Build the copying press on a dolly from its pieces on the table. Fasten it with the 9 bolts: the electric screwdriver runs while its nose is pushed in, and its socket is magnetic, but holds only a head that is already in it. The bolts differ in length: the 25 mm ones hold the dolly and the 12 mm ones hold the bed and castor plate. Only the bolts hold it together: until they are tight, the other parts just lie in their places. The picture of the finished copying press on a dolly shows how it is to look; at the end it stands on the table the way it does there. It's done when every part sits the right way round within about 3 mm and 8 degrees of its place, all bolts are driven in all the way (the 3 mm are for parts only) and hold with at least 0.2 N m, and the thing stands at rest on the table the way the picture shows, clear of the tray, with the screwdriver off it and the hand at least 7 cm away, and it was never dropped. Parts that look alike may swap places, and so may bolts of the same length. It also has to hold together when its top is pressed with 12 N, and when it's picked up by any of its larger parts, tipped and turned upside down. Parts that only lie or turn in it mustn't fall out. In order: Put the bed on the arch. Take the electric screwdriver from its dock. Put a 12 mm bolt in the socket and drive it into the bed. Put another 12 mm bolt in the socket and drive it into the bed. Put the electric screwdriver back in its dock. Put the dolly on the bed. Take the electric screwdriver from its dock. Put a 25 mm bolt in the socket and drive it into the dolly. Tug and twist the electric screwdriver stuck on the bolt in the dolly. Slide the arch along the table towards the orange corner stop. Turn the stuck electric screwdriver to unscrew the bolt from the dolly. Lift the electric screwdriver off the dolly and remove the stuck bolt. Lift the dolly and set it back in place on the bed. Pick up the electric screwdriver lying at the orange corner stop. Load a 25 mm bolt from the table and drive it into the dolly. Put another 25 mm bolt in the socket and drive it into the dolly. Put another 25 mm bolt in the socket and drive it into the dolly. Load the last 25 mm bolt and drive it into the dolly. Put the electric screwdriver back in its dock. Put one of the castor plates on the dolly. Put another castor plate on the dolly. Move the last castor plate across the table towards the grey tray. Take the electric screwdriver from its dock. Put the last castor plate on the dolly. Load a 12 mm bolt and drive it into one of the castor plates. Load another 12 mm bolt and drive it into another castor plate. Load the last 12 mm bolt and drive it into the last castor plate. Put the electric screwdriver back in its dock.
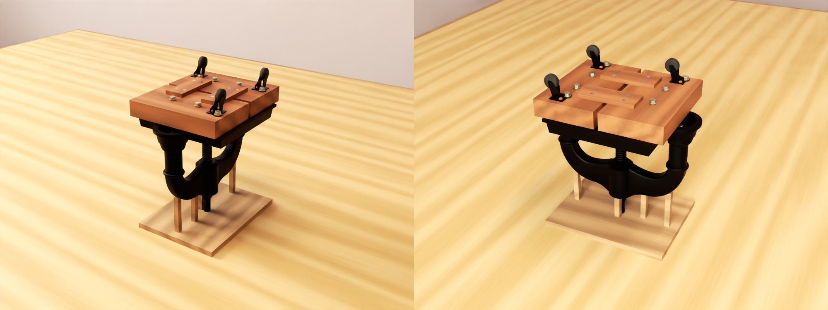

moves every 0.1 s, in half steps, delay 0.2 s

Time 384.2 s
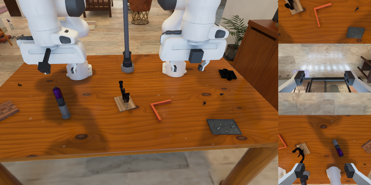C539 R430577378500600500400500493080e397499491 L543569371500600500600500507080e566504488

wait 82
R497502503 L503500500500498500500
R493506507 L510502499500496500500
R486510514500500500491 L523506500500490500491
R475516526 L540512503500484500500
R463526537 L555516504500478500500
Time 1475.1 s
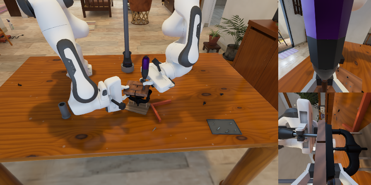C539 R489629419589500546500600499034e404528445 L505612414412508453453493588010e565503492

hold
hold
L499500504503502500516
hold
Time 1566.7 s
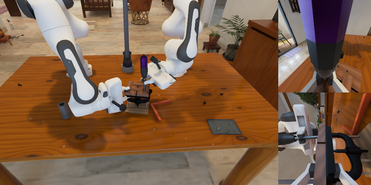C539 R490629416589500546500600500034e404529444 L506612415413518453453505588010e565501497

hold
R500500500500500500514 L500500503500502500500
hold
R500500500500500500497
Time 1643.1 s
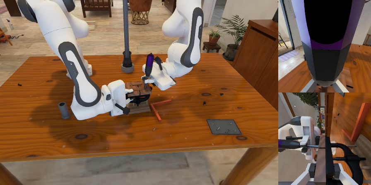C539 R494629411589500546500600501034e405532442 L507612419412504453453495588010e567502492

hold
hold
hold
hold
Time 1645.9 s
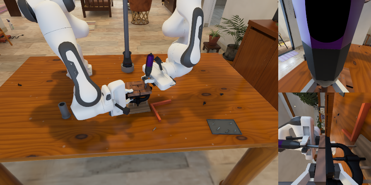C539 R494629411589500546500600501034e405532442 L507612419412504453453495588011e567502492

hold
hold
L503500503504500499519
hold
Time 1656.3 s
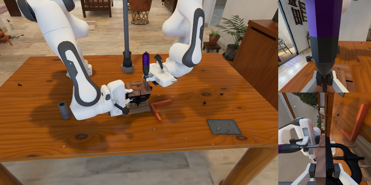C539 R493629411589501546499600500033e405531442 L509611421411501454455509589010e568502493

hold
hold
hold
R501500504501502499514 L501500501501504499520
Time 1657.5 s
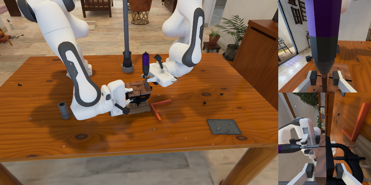C539 R494629411589500546500600500044e405532442 L509611421412501453453509588030e568502493

hold
hold
R501500501 L500500500500508500500
R504500504 L500500500500518497500
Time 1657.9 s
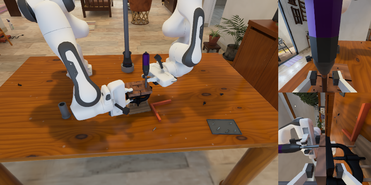C539 R494629411589500546500600500044e405532442 L509611421412501453453509588030e568502493

R507500507 L500500500499532496500
R507498507 L497498503500546494500
R504498504 L499500504501552493500
R501500501500500500460 L499502504500554494500
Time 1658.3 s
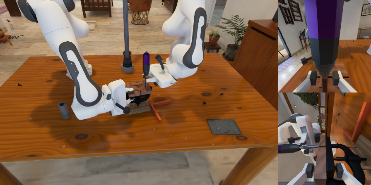C539 R495629412589500546500600500044e406532442 L509611422405503469470510595030e569503491

R500500500500500500460 L500502503500554494500
R500500500500500500460 L500502503501554493500
R500498500500500500466 L499500504501554493500
L500502506501554496500
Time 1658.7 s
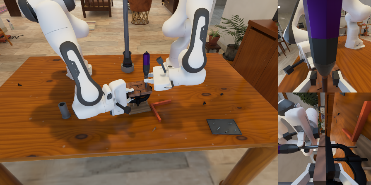C539 R495629413589500546500600500034e406531442 L509612423401509514514510598030e573507481

L501500504501552496500
L501500504501552493500
L500500503501554493500
L501500504501554496500
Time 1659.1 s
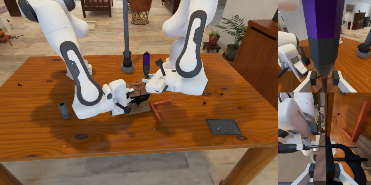C539 R495629413589500546500600500034e406531442 L509612423412512546547508588030e573512473

L501500504501554496500
L503500503503554494500
L501500501503546494500
L500500503500534497500
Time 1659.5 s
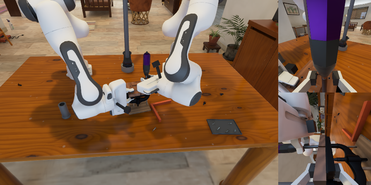C539 R495629413589500546500600500034e406531442 L510612424438515577578504562030e572519464

L499500501500520500500
L499500501501508501470
hold
L500498500500500500500
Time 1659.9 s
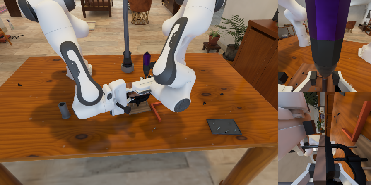C539 R495629413589500546500600500034e406531442 L510612424456516589590502544030e569525458

hold
L500500500
hold
hold
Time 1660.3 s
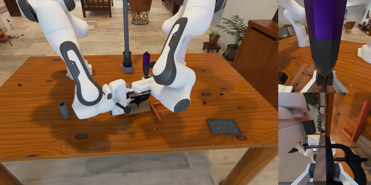C539 R495629413589500546500600500034e406531442 L510612424456516589590502544010e568526458

L497500503503496500500
L496500501503488500500
L497500503501478501500
L496500501501468501500
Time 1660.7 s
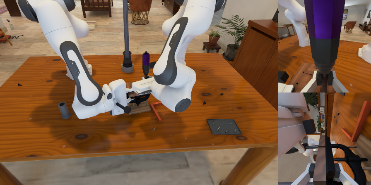C539 R495629413589500546500600500034e406531443 L510612424454516587589501546010e569525458

L496500501500464500500
L494500500500464500500
L494498500501464501500
L494498500501464501500
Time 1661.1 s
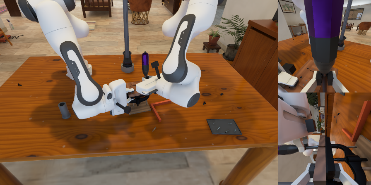C539 R495629413589500546500600500034e406531442 L509612424433516573574502567010e571519464

L494498500501464501500
L493498501501466501500
L494500500501464501500
L494500500501466501500
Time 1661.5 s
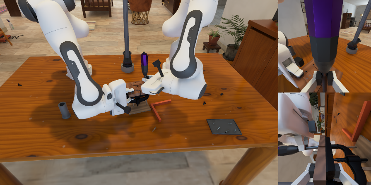C539 R495629413589500547500600500034e406531442 L509612423418516555556501583011e572514469

L494500500501464501500
L494500500500464500500
L496498499499466501500
L496498496499466501500
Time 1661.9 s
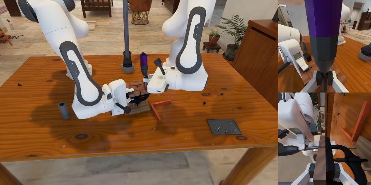C539 R495629413589500547500600500034e406531442 L508612423406516531532501595011e572509477

L494498497501464501500
L496498496500464503500
L496498496499464501500
L494498494499466501500
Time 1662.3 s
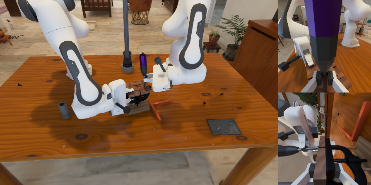C539 R495629412589501546499600500034e406531443 L508612422401516505506501600011e571505485

L494498494500466503500
L497498494500466503500
L496498496499464501500
L497498494500464500500
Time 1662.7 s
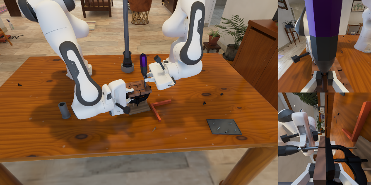C539 R495629412589500546500600500034e406531442 L508612422403515480479501598011e569502493

L496498496500470500500
L496498496499478501500
L496498496499488501500
hold
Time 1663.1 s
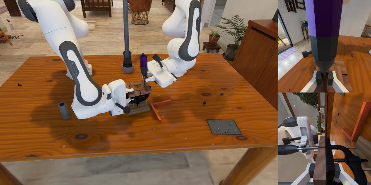C539 R495629412589500546500600500034e406531442 L508612421411516457457501590011e566500500

hold
hold
hold
hold
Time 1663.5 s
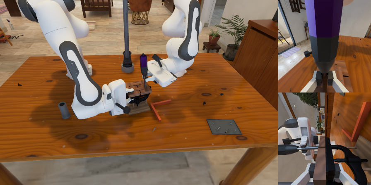C539 R495629412589500546500600500034e406531442 L508612421413516454453501588011e565500501

hold
hold
hold
hold
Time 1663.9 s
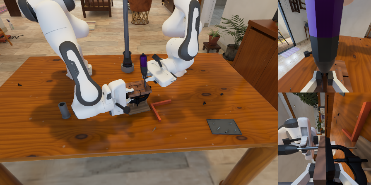C539 R495629412589500546500600500034e406531442 L508612421413516454453501589011e565500501

hold
hold
hold
hold
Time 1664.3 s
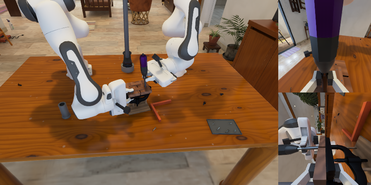C539 R495629412589500546500600500034e406531442 L508612421413516454454501589011e565500501

hold
L497498497499498501500
hold
hold
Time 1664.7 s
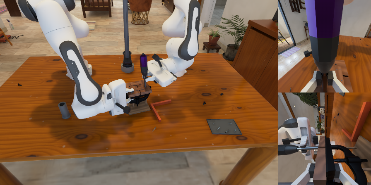C539 R495629412589501546500600500034e406531443 L508612421413516454453501588011e565500501

hold
hold
hold
hold
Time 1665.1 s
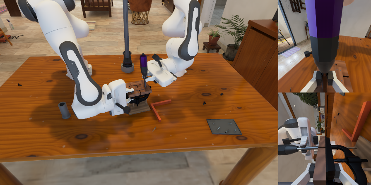C539 R495629412589500546500600500034e406531442 L508612421413516453453501588011e565500502

hold
hold
hold
hold
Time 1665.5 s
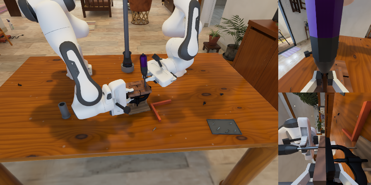C539 R495629412589500546500600500034e406531442 L508612421413516453453501588011e565500501

hold
hold
hold
hold
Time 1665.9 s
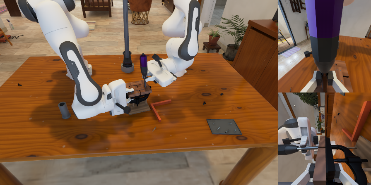C539 R495629412589500546500600500034e406531442 L508612421413515454453501588011e565500501

hold
hold
hold
hold
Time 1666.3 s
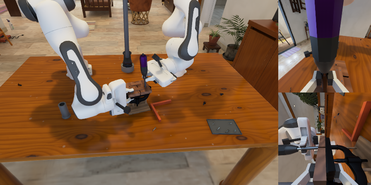C539 R495629412589501546500600500033e406531443 L508612421413516453453501588011e565500501

hold
hold
hold
hold
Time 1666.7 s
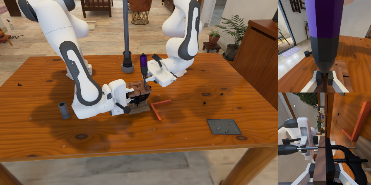C539 R495629413589500546500600500033e406531443 L508612421413516453453501588011e565500501

hold
hold
hold
hold
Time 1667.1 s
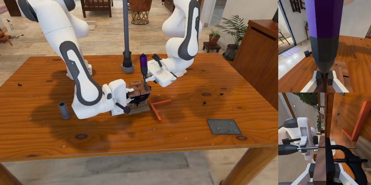C539 R495629413589500546500600500034e406531443 L508612421413516453453501588011e565500501

hold
hold
hold
hold
